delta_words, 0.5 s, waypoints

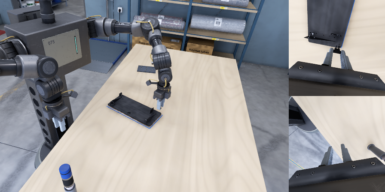R -322 644 635, 0 100 0, 82 0 -57, 27. L 135 735 920, -1 100 0, 58 1 82, 24. Base. Camera 1575, 3 59 81, 100 -6 0

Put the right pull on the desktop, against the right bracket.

R away 1 tipaway 0 L right 4 down 31 away 1 tipaway 0 close 24 B500500500
